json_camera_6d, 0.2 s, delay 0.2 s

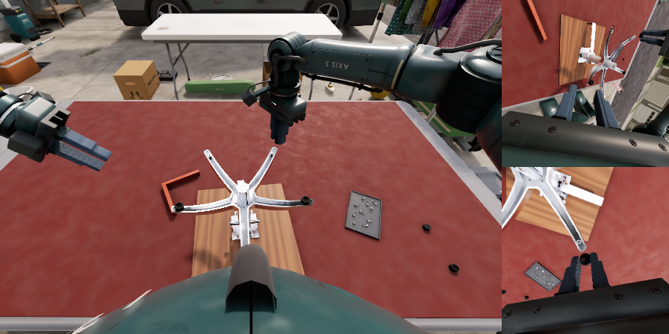R 72 -80 574, 0 69 73, -60 -58 55, 18. L -296 -15 424, 71 48 51, 71 -48 -52, 30. Base. Head 0 47. Camera 598, 0 -68 -73
{"right": {"position": [0.072, -0.080, 0.574], "rotation": [-0.799, 0.440, -0.410, -0.602, -0.580, 0.549], "gripper": 0.018}, "left": {"position": [-0.296, -0.015, 0.424], "rotation": [0.004, -0.730, 0.683, 0.706, -0.482, -0.519], "gripper": 0.030}, "base": [0.000, 0.000, 0.000], "head": [0.001, 0.821]}

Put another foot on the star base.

{"right": {"position": [0.070, -0.076, 0.574], "rotation": [-0.799, 0.440, -0.409, -0.601, -0.581, 0.549], "gripper": 0.014}, "left": {"position": [-0.296, -0.015, 0.424], "rotation": [0.004, -0.730, 0.683, 0.706, -0.482, -0.519], "gripper": 0.030}, "base": [0.000, 0.000, 0.000], "head": [0.002, 0.821]}
